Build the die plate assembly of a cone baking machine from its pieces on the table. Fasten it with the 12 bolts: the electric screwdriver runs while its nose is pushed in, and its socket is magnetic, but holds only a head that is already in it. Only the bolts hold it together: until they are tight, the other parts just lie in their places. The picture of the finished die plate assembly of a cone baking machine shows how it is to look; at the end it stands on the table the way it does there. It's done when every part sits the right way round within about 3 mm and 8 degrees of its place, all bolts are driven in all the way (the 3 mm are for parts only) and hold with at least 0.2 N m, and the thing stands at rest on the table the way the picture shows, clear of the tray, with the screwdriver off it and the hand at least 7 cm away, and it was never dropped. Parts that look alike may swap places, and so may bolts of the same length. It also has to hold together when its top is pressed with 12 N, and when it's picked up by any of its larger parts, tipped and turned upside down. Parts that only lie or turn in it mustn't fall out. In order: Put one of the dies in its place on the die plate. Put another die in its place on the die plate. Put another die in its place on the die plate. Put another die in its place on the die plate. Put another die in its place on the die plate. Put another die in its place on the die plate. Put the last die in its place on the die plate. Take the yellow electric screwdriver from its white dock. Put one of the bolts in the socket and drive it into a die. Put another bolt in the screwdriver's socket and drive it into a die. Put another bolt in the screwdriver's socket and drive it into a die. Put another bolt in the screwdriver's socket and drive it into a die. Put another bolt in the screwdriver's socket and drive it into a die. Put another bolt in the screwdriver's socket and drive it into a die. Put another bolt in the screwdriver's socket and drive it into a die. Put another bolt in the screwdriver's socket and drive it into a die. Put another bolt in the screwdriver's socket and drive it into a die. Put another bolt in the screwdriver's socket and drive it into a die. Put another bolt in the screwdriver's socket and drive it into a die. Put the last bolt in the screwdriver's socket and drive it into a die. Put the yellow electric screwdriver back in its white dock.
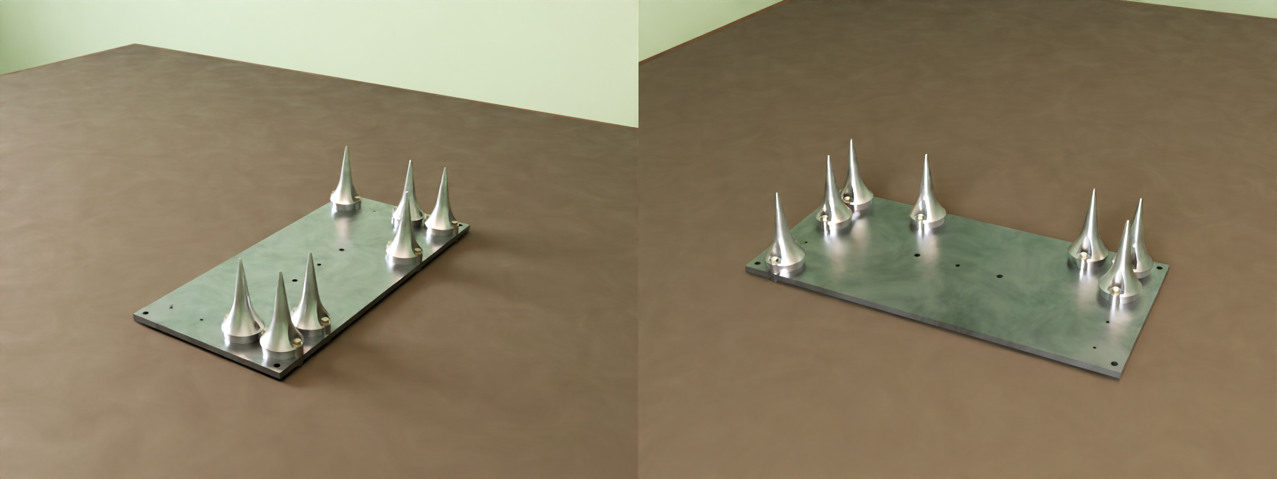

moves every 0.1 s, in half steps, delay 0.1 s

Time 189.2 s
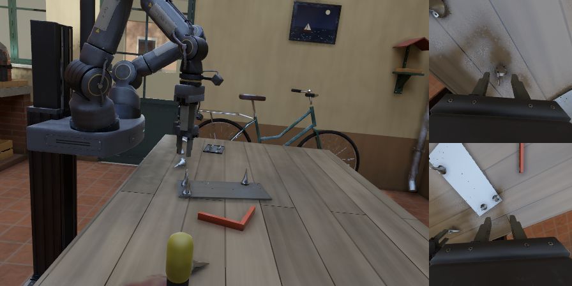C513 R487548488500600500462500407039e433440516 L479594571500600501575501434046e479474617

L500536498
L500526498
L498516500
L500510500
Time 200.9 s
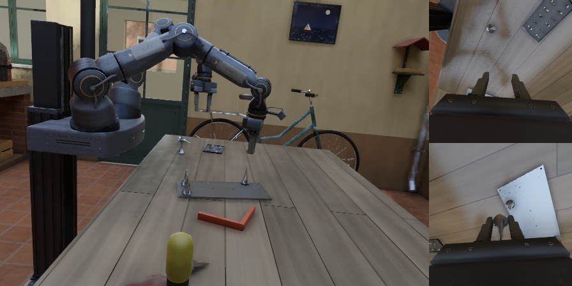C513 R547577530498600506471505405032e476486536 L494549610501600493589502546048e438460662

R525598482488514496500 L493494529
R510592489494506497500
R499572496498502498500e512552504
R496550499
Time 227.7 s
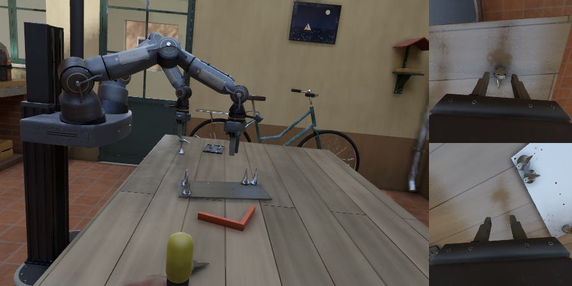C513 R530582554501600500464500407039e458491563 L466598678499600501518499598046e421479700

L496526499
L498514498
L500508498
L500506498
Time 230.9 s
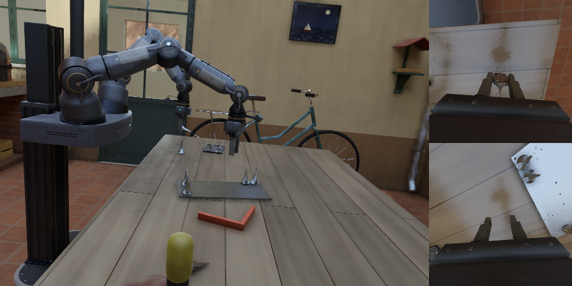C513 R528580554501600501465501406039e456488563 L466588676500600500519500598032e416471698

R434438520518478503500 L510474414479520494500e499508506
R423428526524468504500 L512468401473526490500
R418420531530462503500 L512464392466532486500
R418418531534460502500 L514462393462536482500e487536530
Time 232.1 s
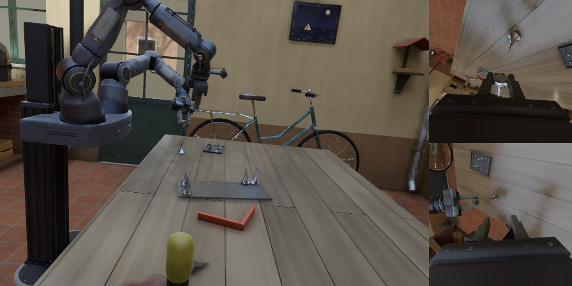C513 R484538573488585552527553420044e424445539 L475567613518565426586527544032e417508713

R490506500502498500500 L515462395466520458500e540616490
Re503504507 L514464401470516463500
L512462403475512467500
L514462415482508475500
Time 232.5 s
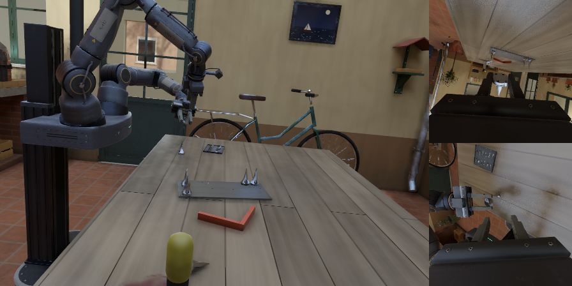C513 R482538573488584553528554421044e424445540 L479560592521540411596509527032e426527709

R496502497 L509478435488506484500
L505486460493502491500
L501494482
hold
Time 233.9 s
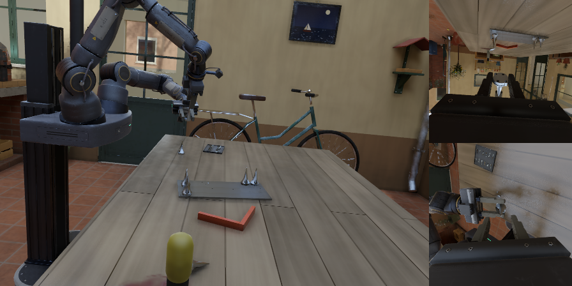C513 R482539574487584553528554421044e424446540 L481556580522531408597500523032e434529704

R494544525
R491554529500498500500
R491552531
R492544525
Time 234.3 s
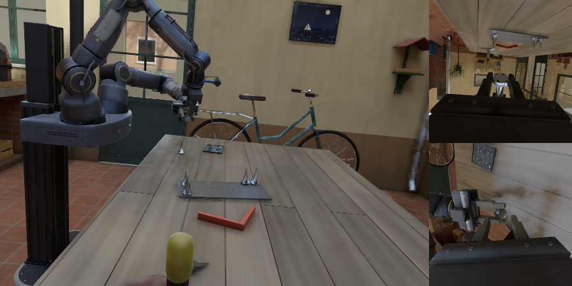C513 R481549579487584552529554421044e429449544 L481556580522531408597500523032e434529704

R493530519
R494518511
R497508508
R497506504
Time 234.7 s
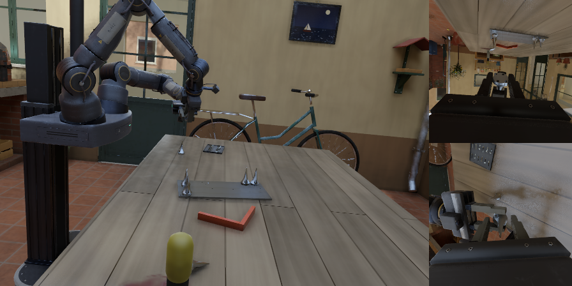C513 R480554583487584552529554421044e431451545 L481556580522531408597500523032e434529704

R498504502
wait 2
R498498498500500500460
R498498498500500500460
R498500498500500500460
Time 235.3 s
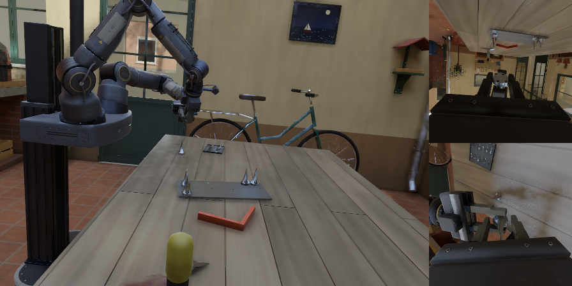C513 R480555583487584552529554421044e432451546 L481556580522531407597500523032e434529704

hold
R498498500500500500464
hold
hold
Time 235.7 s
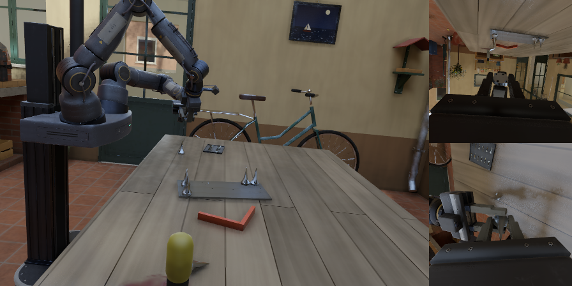C513 R480555583487584552529554421032e432451546 L481556580522531407597500523032e434529704

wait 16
L498498498500500500516
hold
hold
hold
hold
hold
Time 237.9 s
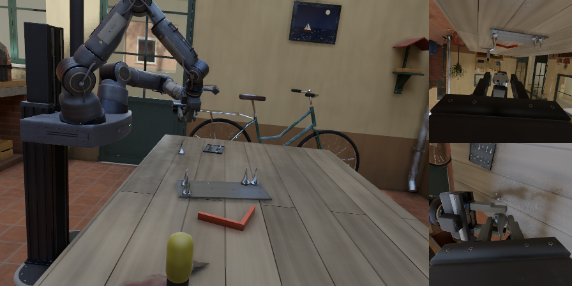C513 R480555583487584552529554421032e432451546 L481555580522531407597501523048e434529704

L492494511
L485488530
L479480555
L475474579
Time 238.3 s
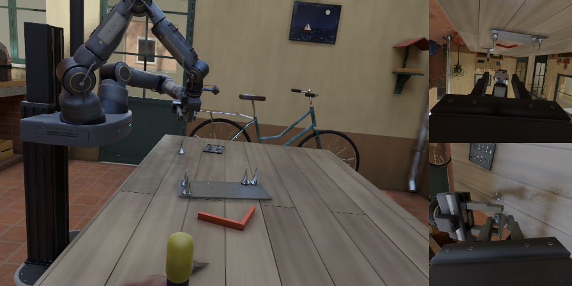C513 R480555583487584552529554421032e432451546 L479554584522531408597501524048e427530708

R498504488500498498500 L480474584508500503500e417504537
R499516467497496495500 L486482571521500509500
R504532442493492493500e515510492 L494492562536498516500
R507546422488484488500 L495500566551496523500
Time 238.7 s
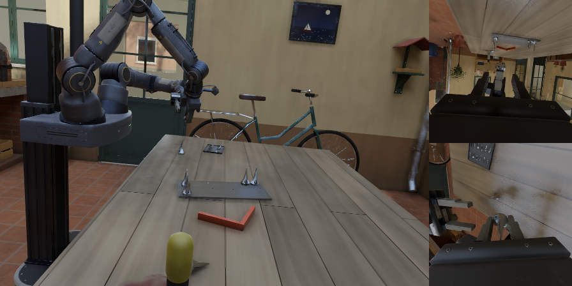C513 R480557579487585551532552421032e433452544 L476550600521540411597503524048e415521714

R506552412483478483500 L493504568563492527500
R503552407479472480500 L491504567566490527500
R502552403475468480500 L491500569568490527500e512346441
R503552405473464479500 L491498569569488526500
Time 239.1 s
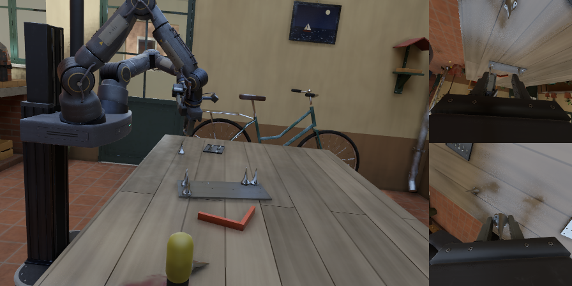C513 R482568561490592538551537422032e437455541 L475551615514577438594508532048e415486707

R506554404473462481500e522518502 L492496574569488524500
R508552400472462483500 L494492574567488521500
R510552400472464485500 L494490574558488518500e521444445
R510552402474466488500 L493488568547490512500
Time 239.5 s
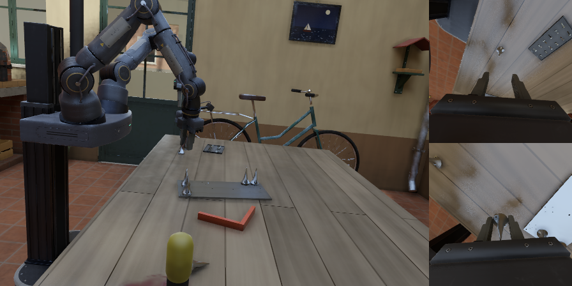C513 R484580541495598517574515434032e442459540 L473549631503598482590505544048e419467693

R507554408477472490500 L492490551531494507500
R503556417483478493500 L496494526
R502554439487484496500
R502548466 L498500500
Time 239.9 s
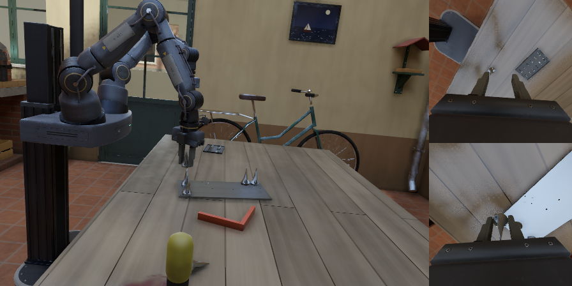C513 R485592522499600502586502449032e449467536 L473548639499600500588501548048e418464690

R500534486
R499514494
R498500498500498500500
hold
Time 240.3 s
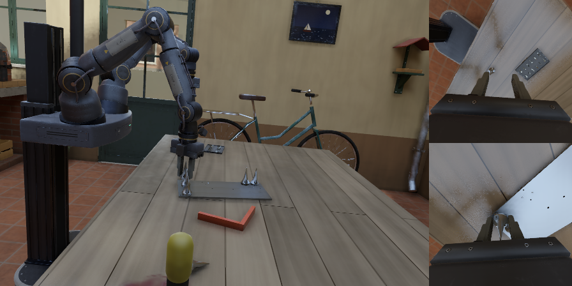C513 R486598519500600500587500451032e452470535 L472548639499600500588501548048e419464690

R498498500500500500500
hold
hold
hold
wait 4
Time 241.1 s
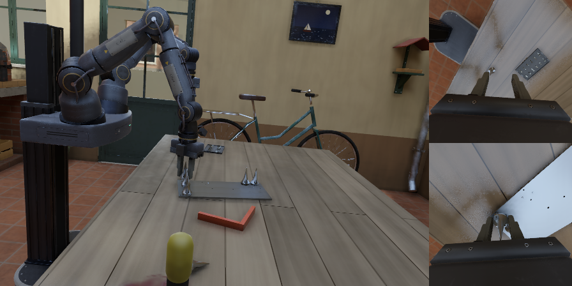C513 R485598519499600500587501451032e452470535 L472548639499600500588501548048e419464690

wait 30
R500500500
R502504500500500498500
R502508500
R500510500
R500508500e507510507
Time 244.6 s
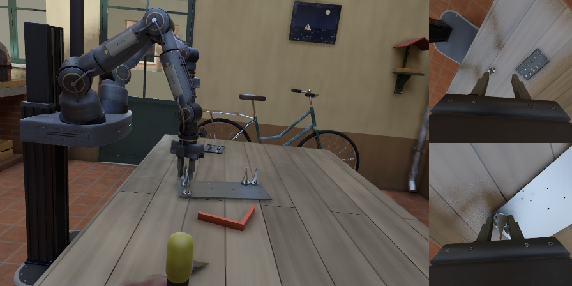C513 R486599520500600500587500451032e453471534 L472548639499600500588501548048e419464690

R500506500
R500504500
R498504498
hold
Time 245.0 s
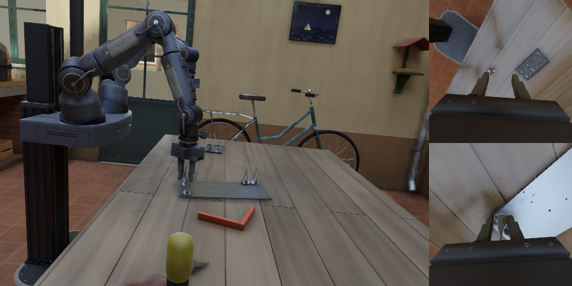C513 R486601519500600500587500451032e454472535 L472548639499600500588501548048e419464690

R498502500
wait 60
R498502502500500500514
R498502500500500500507
hold
R498502500
hold
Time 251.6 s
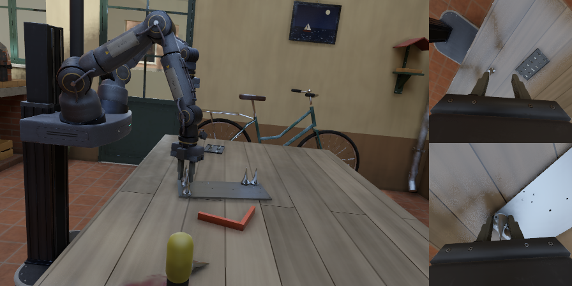C513 R486601519500600500587500451037e454473535 L472548639499600500588501548048e419464690

hold
R498492500 L497506493500496500503
R500474500 L497524481500490500500
R500456500 L497546467500478500500
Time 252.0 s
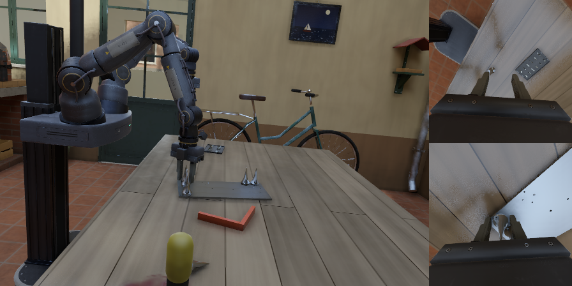C513 R486600520500600500587500451039e453471535 L472549639499600500587501549048e420465690

R500438500 L501568456502462500500e565530486
R498428500 L503582448500450500495
R500424500 L504590442500440498500
R498436500 L502588441500438498500e581542463
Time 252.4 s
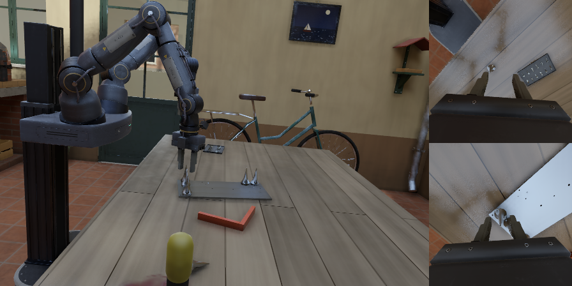C513 R487587520500600500587500451039e445462537 L473564629498600500569501572051e435471685

R498464500 L500584441500444498506
L500574449500456500500
L500560462500472500500
L499538480498486498500
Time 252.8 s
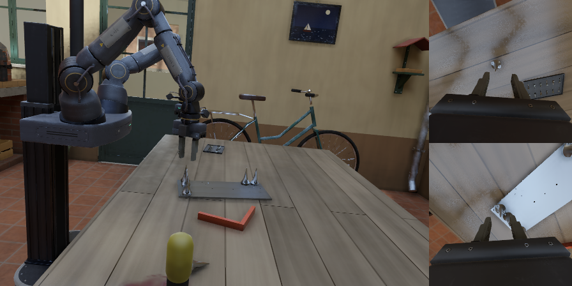C513 R487581520500600500587500451039e443459537 L474581618498600501539500592046e449480677

L497520491
hold
L498498500
hold
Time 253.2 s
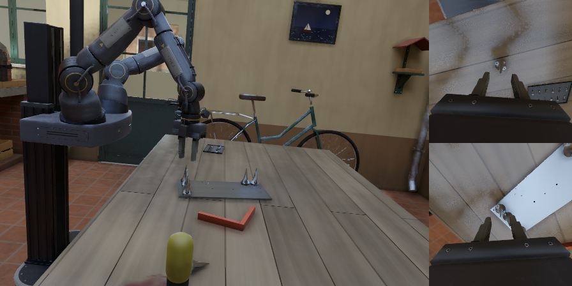C513 R487581520500600500587500451039e443459537 L474585616500600500536500593046e451481676

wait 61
L498500500
L498514500e508518501
L496532501
L497550504
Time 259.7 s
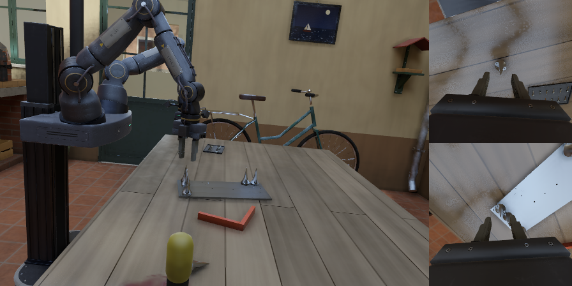C513 R487581520500600500587500451039e443460537 L473588617500600500536500593046e452484676

L500560502
L500558500
L498546498e519538495
L496530497
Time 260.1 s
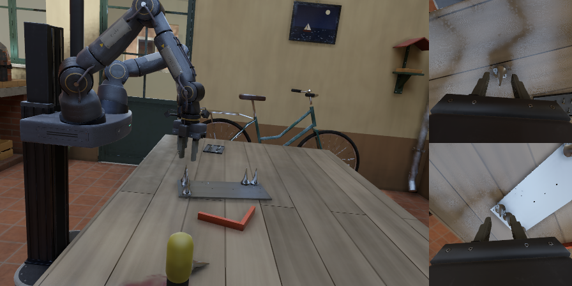C513 R487581520500600500587500451039e443459537 L474600617500600500536500593046e456491675

L496518499
L498508500
L498508498
hold
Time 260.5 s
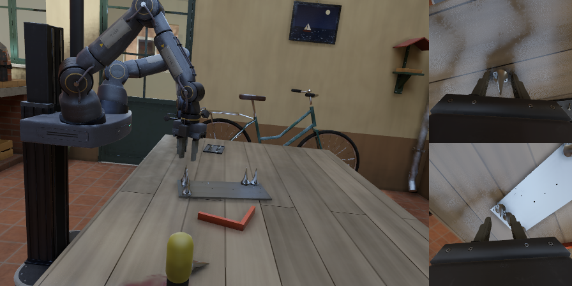C513 R487581520500600500587500451039e443460537 L473603616500600500536500593046e458494674

hold
L498498500500500500460
L498498500500502500460
L498498500500500500460
hold
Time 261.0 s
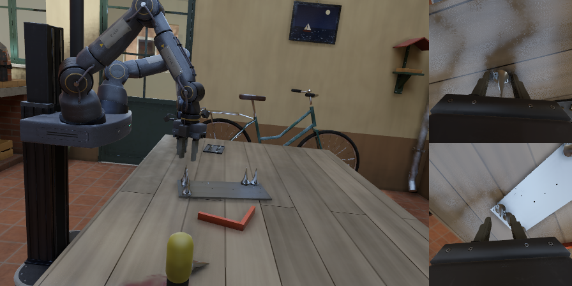C513 R487581520500600500587500451039e443460537 L473603616500600500536500593046e458494674

hold
L498500500500502500465
L498498500
L498490502
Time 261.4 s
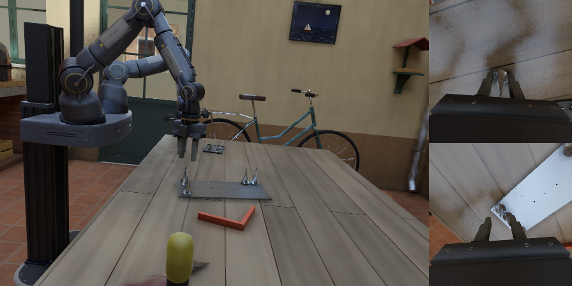C513 R487581520500600500587500451039e443460537 L473603616500600500536500593032e458494674

L498480502
L498464502
L498448502
L498434502
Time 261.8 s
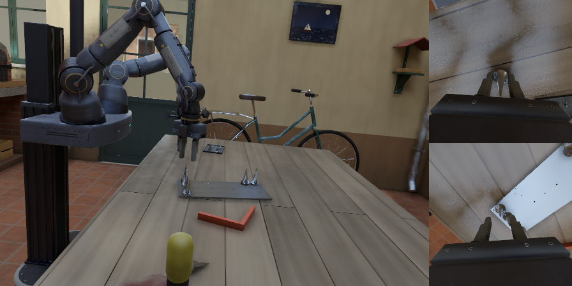C513 R487581520500600500587500451039e443460537 L473597617500600500536500593032e455489675

L498424498e472456510
L499426496
L498440498
L498462500
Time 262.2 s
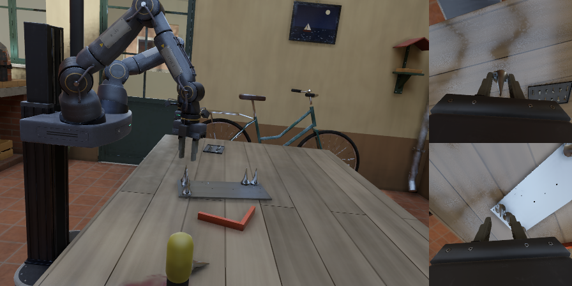C513 R487581520500600500587500451039e443459537 L473583616500600500536500593032e449480677

L498482500
hold
hold
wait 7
B501498500
